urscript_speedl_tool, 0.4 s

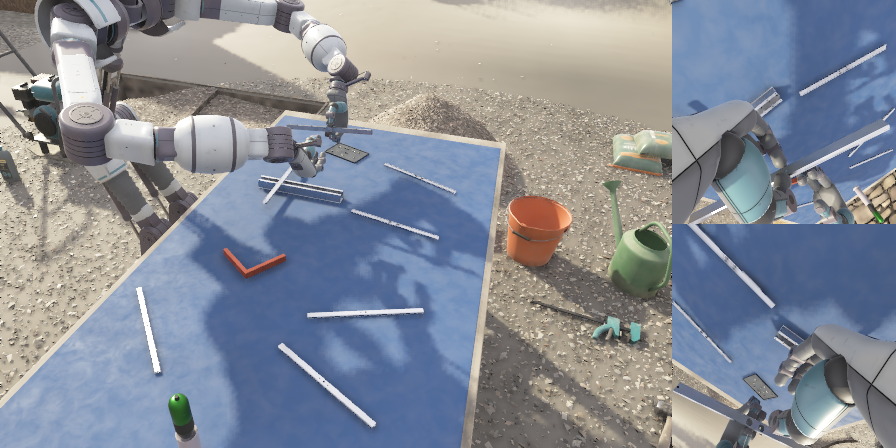R -45 734 1388, 31 0 95, 6 100 -2, 33, tips 22 31 153, 34 85 154, 9 85 155. L -11 729 1501, -34 2 -94, -9 -100 2, 2, tips 24 -41 133, 27 -71 136, 9 -56 78. Base. Camera 968, 1 59 81, 100 -2 0

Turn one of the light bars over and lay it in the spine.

speedl(in_tool([0.000, 0.000, 0.000, 0.00, 0.00, 0.00]), a=5) # right
rq_move(183) # right
set_thumb([0.000, 0.000, 0.000]) # right
set_index([0.000, 0.000, 0.000]) # right
set_middle([0.000, 0.000, 0.000]) # right
speedl(in_tool([0.004, -0.001, 0.003, -0.02, 0.04, -0.04]), a=5) # left
rq_move(254) # left
set_thumb([0.000, 0.000, 0.000]) # left
set_index([0.000, 0.000, 0.000]) # left
set_middle([0.000, 0.000, 0.000]) # left
set_base([0.000, 0.000, 0.000])
